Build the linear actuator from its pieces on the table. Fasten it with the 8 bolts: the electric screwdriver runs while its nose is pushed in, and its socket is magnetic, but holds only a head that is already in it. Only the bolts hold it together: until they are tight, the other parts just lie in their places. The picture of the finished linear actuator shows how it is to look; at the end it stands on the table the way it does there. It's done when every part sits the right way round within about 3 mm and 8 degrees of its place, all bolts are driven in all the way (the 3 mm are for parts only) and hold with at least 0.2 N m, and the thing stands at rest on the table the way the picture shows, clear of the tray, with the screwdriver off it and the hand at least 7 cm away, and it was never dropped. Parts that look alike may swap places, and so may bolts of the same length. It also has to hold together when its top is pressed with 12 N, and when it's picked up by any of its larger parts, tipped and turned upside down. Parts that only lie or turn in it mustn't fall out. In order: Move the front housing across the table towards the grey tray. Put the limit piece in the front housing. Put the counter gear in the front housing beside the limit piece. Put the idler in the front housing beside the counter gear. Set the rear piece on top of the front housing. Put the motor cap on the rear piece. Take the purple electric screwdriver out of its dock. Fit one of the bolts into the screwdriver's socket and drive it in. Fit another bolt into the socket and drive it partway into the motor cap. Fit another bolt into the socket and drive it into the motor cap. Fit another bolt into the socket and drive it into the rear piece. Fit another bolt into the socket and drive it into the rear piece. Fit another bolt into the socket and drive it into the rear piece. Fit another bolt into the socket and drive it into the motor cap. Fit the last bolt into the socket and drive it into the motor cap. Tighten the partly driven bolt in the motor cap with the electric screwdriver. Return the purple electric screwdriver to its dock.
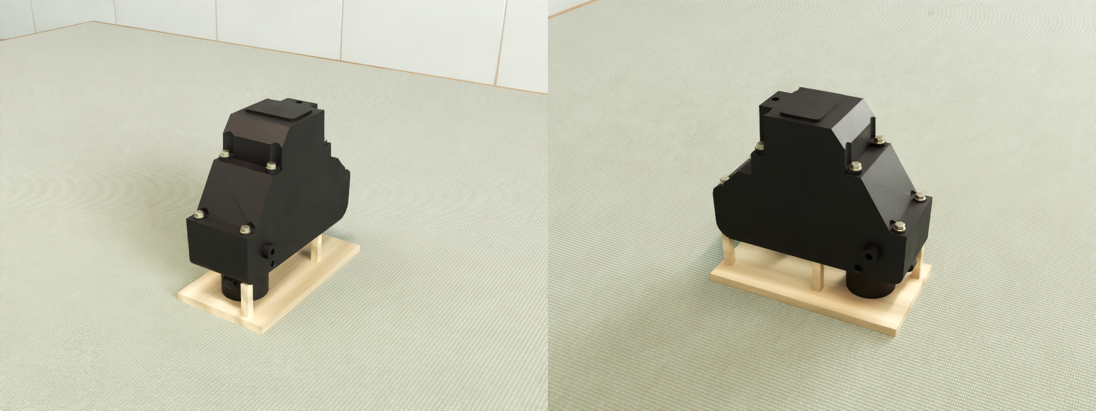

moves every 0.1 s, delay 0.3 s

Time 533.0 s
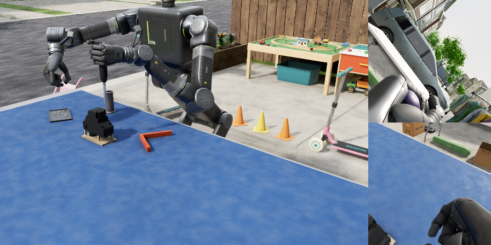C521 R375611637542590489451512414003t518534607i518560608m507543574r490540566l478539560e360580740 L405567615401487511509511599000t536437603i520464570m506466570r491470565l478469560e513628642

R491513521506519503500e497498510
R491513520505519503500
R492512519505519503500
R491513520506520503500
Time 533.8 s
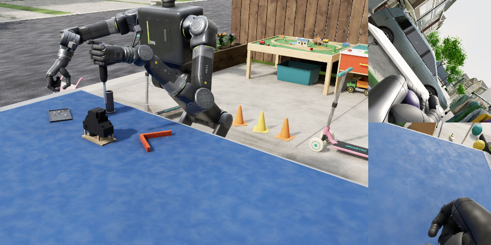C521 R367622653526595484412516455003t518534607i518560608m507543574r490540566l478539560e357581749 L405567615401487511509511599000t536437603i520464570m506466570r491470565l478469560e513629642

R491512522506519503500
R491513521506519504500
R492512520505519504500e501502497
R492511519505520504500
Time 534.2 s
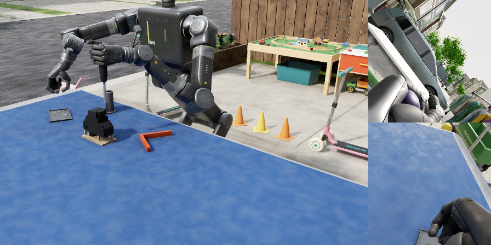C521 R363627662518597486403515481003t518534607i518560608m507543574r490540566l478539560e358583750 L405567615401487511509511599000t536437603i520464570m506466570r491469565l478469560e513629642

R491510520506520503500
R491512520506519503500 Lr499489489
R490512521506519503500
R490513521506520504500e502503497
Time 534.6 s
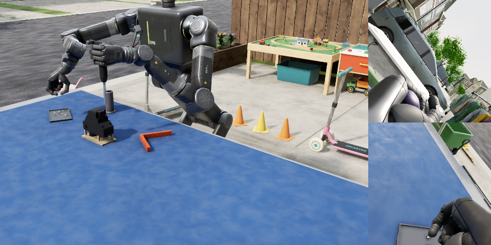C521 R359632670510599489401511509003t518534607i518560608m507543574r490540566l478539560e358584750 L405567615401487511509511599000t536437603i520464570m506466570r491469565l478469560e513629642

R490514521505520504500e500497496
R491515520505518503500e499494496
R494521516504514502500e500497496
R497525510503509501500
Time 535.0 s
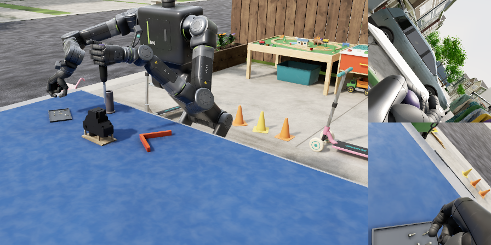C521 R354638678503600495407505536003t518534607i518560608m507543574r490540566l478539560e359586749 L405567615401487511509511599000t536437603i520464570m506466569r491470565l478469560e513629642

R500523504 Li501490484
R500516501
R501508500
Lm499489492
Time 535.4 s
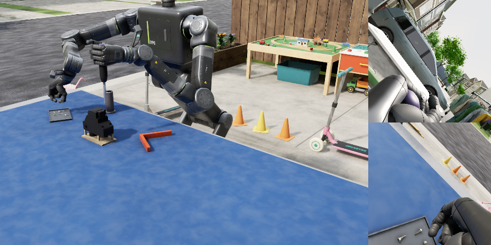C521 R352647684501600500414501551003t518534607i518560608m507543574r490540566l478539560e359586747 L405567615401487511509511599000t536437603i520464570m506466569r491470565l478469560e513628642

hold
hold
hold
Li502490485
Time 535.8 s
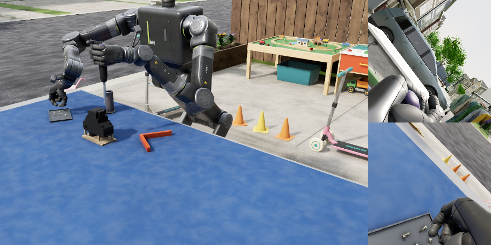C521 R352650684501600500414500551003t518534607i518560608m507543574r490540566l478539560e360588747 L405567615401487511509511599000t536437603i519465570m505466570r491470565l478469560e513629642

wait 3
R500499501
Lm500490491
hold
R501500501
R500504500
R500509500
R500514500
R500516500500499501500 Ll499490489
